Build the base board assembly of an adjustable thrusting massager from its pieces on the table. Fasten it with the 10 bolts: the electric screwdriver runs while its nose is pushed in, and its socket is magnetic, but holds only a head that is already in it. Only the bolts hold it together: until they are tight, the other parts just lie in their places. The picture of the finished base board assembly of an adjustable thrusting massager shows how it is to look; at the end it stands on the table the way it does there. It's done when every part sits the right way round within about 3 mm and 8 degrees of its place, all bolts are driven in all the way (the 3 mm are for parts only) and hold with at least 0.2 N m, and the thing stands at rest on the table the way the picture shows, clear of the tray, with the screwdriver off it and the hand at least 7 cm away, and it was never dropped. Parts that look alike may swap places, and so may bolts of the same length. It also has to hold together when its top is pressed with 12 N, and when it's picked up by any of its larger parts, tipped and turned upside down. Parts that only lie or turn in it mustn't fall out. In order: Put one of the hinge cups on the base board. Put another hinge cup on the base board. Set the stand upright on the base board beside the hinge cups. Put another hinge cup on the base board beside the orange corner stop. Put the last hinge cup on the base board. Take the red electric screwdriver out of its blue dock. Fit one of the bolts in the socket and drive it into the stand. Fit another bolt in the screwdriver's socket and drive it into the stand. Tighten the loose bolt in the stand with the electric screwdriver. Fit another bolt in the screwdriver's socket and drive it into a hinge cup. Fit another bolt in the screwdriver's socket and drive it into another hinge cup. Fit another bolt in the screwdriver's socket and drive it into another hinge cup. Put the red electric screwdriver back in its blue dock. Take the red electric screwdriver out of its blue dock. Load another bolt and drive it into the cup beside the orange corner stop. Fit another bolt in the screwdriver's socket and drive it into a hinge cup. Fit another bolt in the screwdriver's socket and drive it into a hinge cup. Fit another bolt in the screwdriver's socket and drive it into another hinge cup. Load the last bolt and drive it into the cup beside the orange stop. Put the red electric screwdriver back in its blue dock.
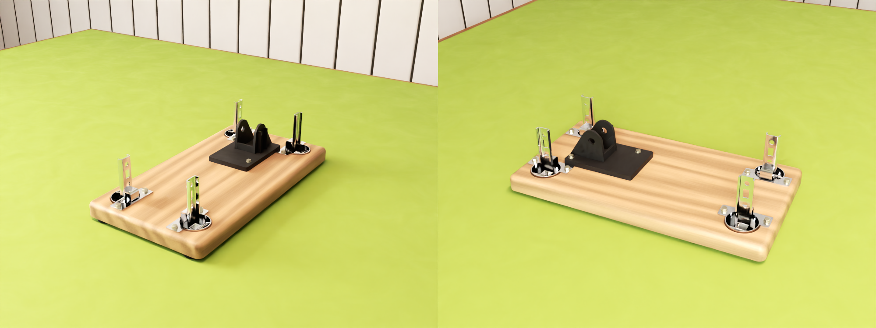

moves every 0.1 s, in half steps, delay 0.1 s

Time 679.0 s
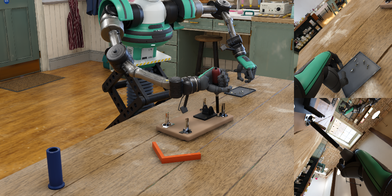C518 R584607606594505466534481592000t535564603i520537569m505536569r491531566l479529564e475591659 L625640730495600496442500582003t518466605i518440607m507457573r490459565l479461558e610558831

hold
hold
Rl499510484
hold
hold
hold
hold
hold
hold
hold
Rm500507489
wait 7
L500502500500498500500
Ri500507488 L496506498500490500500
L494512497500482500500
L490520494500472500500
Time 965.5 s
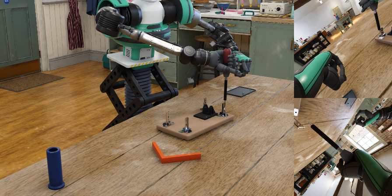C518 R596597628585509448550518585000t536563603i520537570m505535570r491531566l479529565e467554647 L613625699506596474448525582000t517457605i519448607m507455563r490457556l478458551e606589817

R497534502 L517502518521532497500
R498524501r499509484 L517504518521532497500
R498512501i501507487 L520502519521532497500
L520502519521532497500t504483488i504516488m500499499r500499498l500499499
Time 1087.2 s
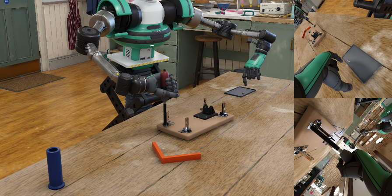C518 R534609598598508480519515597000t535563603i520537570m505535570r491531565l479529564e443571650 L631633720515598509582482554051t515498625i515408625m506457574r490460566l478461560e613584800

hold
R500512500500500496500i501507486l500510486
hold
hold
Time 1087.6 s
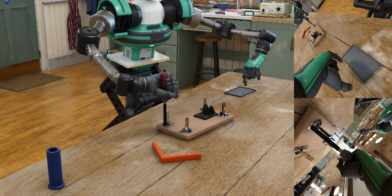C518 R534609598598507480519514597000t535563603i520537570m505535569r491531565l479529564e443571650 L631633720515598509582482554051t515498625i515408625m506457574r490460566l478461560e613584800

R500512500
hold
hold
hold
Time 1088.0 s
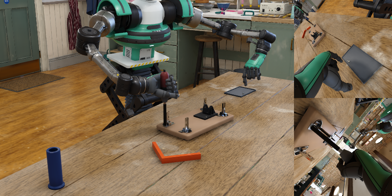C518 R534609598598507480519514597000t535563603i520537570m505535570r491531565l479529564e443571650 L631633720515598509582482554051t515498625i515408625m506457574r490460566l478461560e613584800

R500512500
hold
hold
R500512500
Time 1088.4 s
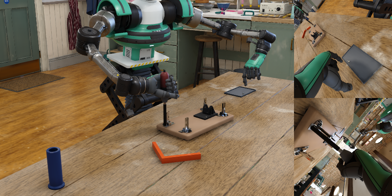C518 R534610598598507480519514597000t535563603i520537570m505535570r491531565l479529564e443571650 L631633720515598509582482554051t515498625i515408625m506457574r490460566l478461560e613584800

hold
R500512500
hold
R500512500
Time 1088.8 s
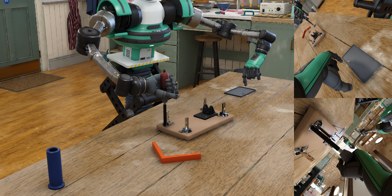C518 R534610598598507480519514597000t535563603i520537570m505535570r491531565l479529564e444572650 L631633720515598509582482554051t515498625i515408625m506457574r490460566l478461560e613584800

hold
R500512500
hold
R500512500l499510485
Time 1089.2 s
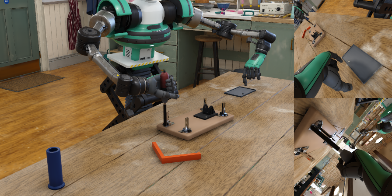C518 R534610598598507480519514597000t535563603i520537570m505535570r491531565l479529564e444572650 L631633720515598509582482554051t515498625i515408625m506457574r490460566l478461560e613584800

hold
hold
R500512500
hold
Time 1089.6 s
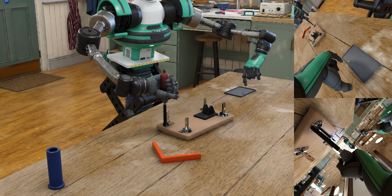C518 R534610598598507480519514597000t535563603i520537570m505535570r491531565l478529564e444572650 L631633720515598509582482554051t515498625i515408625m506457574r490460566l478461560e613584800

R500512500499500498500l500510485
hold
R498512501500500500500
hold
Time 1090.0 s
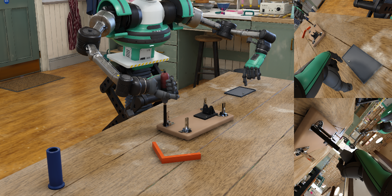C518 R534610598598508480519514597000t535563603i520537570m505535570r491531565l478529564e444572650 L632633720515598509582482554051t515498625i515408625m506457574r490460566l478461560e613584800

Rr498510489
R498512501
hold
hold
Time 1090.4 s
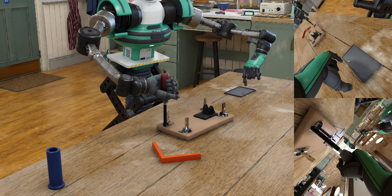C518 R534610598598508480519515597000t535563603i520537570m505535570r490531565l478529564e444572650 L632633720515598509582482554051t515498625i515408625m506457574r490460566l478461560e613584800

hold
Rr499510489
hold
hold
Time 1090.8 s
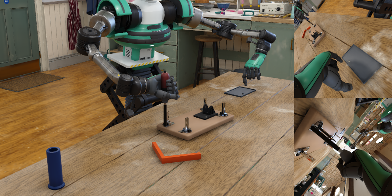C518 R535610598598509480519515597000t535563603i520537570m505535570r491531565l478529564e444572650 L632633720515598509582482554051t515498625i515408625m506457574r490460566l478461560e613584800

Ri501507485e502590529
hold
R490516494r500511489
hold
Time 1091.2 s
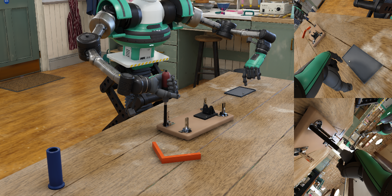C518 R535610599598509481517516597000t535563603i520537570m505535569r491531565l478529564e444577652 L631633719515598509582482554051t515498625i515408625m506457574r490460566l478461560e613583800

R496512498501502497500
hold
hold
hold
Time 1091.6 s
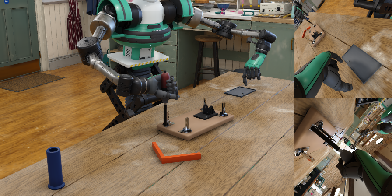C518 R535610598598509480518515597000t535563603i520537570m505535569r491531565l478529564e444582654 L632633720515598509582482554051t515498625i515408625m506457574r490460566l478461560e613584800

hold
Rr499510489
R495508503498500497500
R488500507494500490500
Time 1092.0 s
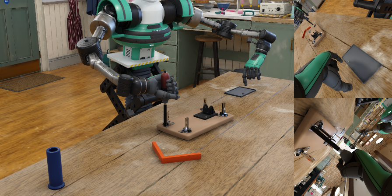C518 R535610598598509480519515597000t535563603i520537570m505535569r491531565l478529564e444582654 L632633720515598509582482554051t515498625i515408625m506457574r490460566l478461560e613584800

R480494514490500483500m501507487
R471494519487500477500
R466496521485500474500
R465498520485500474500i501507486
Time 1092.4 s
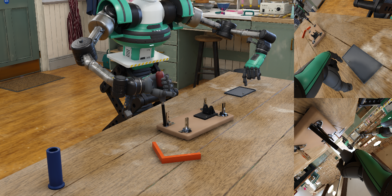C518 R530608601598495480521520596000t535563603i520537570m506535569r491531565l478529564e438583656 L632633720515598509582482554051t515498625i515408625m506457574r490460566l478461560e613584800

R466500517486500476500l500510485
R469502518486500476500
R474504515489500481500r498510489
R483504510493500488500
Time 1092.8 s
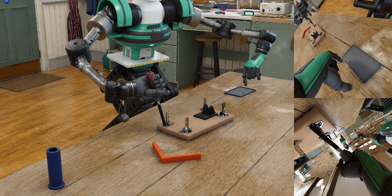C518 R524606605595476481525525593000t535563603i520537570m506535569r491531565l479529564e432585659 L632633720515598509582482554051t515498625i515408625m506457574r490460566l478461560e613584800

R490500506m500507487 L500500500
R493494504
R493484504
R490470506
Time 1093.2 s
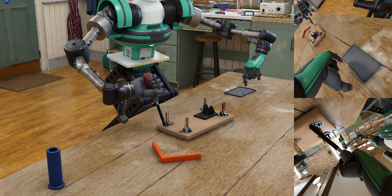C518 R522605606594472482526526593000t535563603i520537570m506535569r491531565l479529564e430585661 L632634719515598510582482554051t515498625i515408625m506457574r490460566l478461560e613584800

R491470508i502507486
Rr499511489
R498496501
Ri501507486
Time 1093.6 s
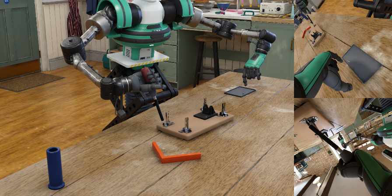C518 R520601607594472481526526593000t535563603i520537570m506535569r491531565l479529564e426583661 L631633720515598509582482554051t515498625i515408625m506457574r490460566l478461560e613583800

hold
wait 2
R501498502498500501500
hold
hold
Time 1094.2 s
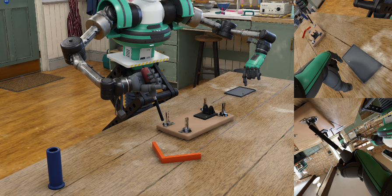C518 R520601607594472482526527593000t535563603i520537570m506535569r491531565l479529564e426583661 L632633720515598509582482554051t515498625i515408625m506457574r490460566l478461560e613584800

hold
Rm500507488
hold
hold
Rr499511489
hold
hold
R500498500
hold
hold
hold
hold
hold
hold
hold
hold
hold
Rl500510484
hold
Rm499507487
hold
hold
hold
hold
Ri500507486l500510485
Rm500507488
hold
Ri501507486
hold
Rm501507487
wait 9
Ri502507486
Rm500507487 L501504502
L500518504
Ri501507486 L501532506
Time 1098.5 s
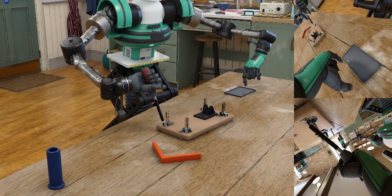C518 R520601606594472482526527593000t535563603i520537570m506535569r491531565l479529563e426583661 L632634720515598509582482554051t515498625i515408625m506457574r490460566l478461560e613584800

L501538506
L501534502
L500524500
L499516503
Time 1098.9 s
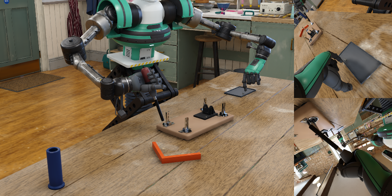C518 R520601607594472482526527593000t535563603i520537570m506535569r491531565l479529563e426583661 L632641720515598510582482554051t515498625i515408625m506457574r490460566l478461560e612586800

L495508507
L493504508
L492504507
L491506508
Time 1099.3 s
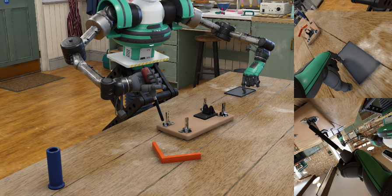C518 R520601606594472482526527593000t535563603i520537570m506535569r491531565l479529563e426583661 L631643721515598509582482554051t515498625i515408625m506457574r490460566l478461560e612586802

L490504506
L490500506
Rm499507487 L490492503
L489484501i500505496
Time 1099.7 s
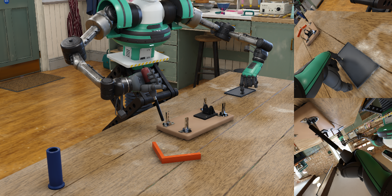C518 R520601606594472482526527593000t535563603i520537570m506535569r491531565l479529563e426583661 L629644723515598510582482554051t515498625i515408625m506457574r490460566l478461560e611586803

L492474498499502503500t500496497i500510487
L491470492500504504500t500492491i501512483
L488480484499510507500t500489484i501510488
L484492479500514512500t501491485i502510495
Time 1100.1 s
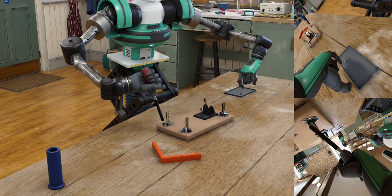C518 R520601607594472482526527593000t535563603i520537570m505535570r491531565l479529563e426583661 L627640722514599509583483553040t515493622i515420612m506457574r490460566l478461560e612585803

Rm500507487 L480500477498514513500t501489490i501510499
L479502475498514513500t501489496i501512500
L480504477500514512500t501490499i501507500
L480504477500514512500t501491500i501505500
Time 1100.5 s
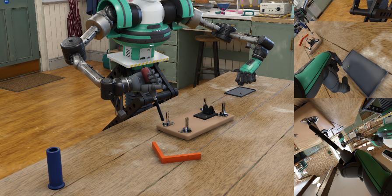C518 R520601606594472482526527593000t535563603i520537570m505535569r491531565l479529563e426583661 L623639717506600507589491544019t516479606i517433608m506457574r490460566l478461560e612588797

L481502479500512512500i500503500
Rm501507488l500510486 L484502484499510510500t501495500i500501500e501502474
L492500491t500500498i501507497m500500499r500500499l501499499
L498500497500502500500t501492495i503513493m500500497r500500497l501500497
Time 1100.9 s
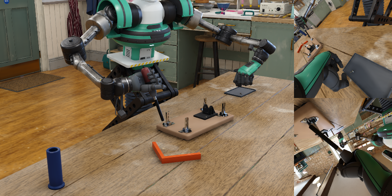C518 R520601606594472482526527593000t535563603i520537570m505535570r491531565l479529563e426583661 L619640712499600507593499536007t517469607i518438608m506457574r490460566l478461560e611589790

Lt502484492i504518490m500500497l501500497
Li502511494m500500497r500500497l500500497
Lt499505504i497489506m500500502r500500502l500500502
Li498489505m500500502r500500502l500500502
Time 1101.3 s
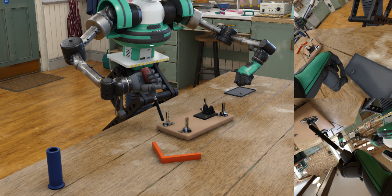C518 R520601606594472482526527593000t535563603i520537570m506535570r491531565l479530564e426583661 L619640712499600507594499535000t518461602i520449603m506457571r490460563l479461557e611589789

Rm500507487 Lm500500502
Lm500499502r500499501l500500501
hold
Rl499510485
Ri500507486
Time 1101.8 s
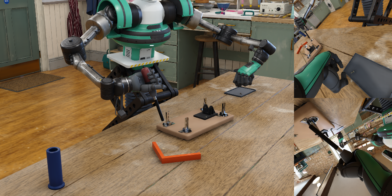C518 R520601606594472482526527593000t535563603i520537570m506535570r491531565l478529564e426583661 L619640712499600507594499535005t517467606i518438608m507456574r491459566l479461559e611589789

hold
hold
hold
Ri501507486l500510485
hold
hold
hold
Rm500507487
hold
hold
hold
hold
hold
Ri502507486
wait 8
Ri501507486
Lt501503505i499496506
Lt500515514i497483515
Lt500530517i497467516
Lt499535511i499467508
Lt499527503i500476500
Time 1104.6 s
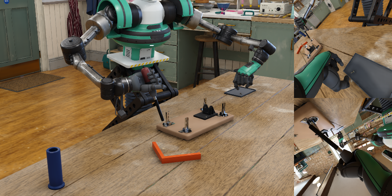C518 R520601606594472482526527593000t535563603i520537570m505535570r491531565l478529564e426583661 L619640712499600507594499535031t518483621i515418624m507456575r491459566l479461559e611589789

Lt498514499
Lt498507499
hold
hold
L499498503498502501500t500496501i500506502
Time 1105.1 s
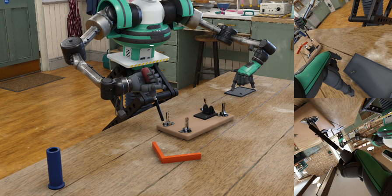C518 R520601606594472482526527593000t535563603i520537570m505535570r491531565l478529564e426583661 L619640712499600507594499535072t515512623i515394624m507456575r491459566l479461559e611589789

L499500503
L500502504498504504500t500493501i500508501
Rr498511489 L500504504496506505500t500493500
L500502504495506503500t500491500i500506500
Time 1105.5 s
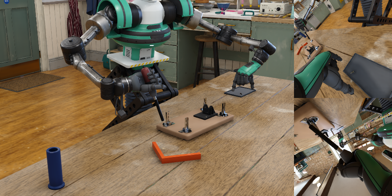C518 R520601606594472482526527593000t535563603i520537570m505535570r491531565l478529564e426583661 L619640712497600506594501533063t515507624i515401626m507456575r491459566l479461559e611589789

L498504505497506502500t500489500i500510500
L499504507498506504500t500493501i500508501m500500499
L499504507496506505500t500480500i501520500m500500497r500500498l500500498
L499504507495504503500t501475498i502524498r500500497l500500497
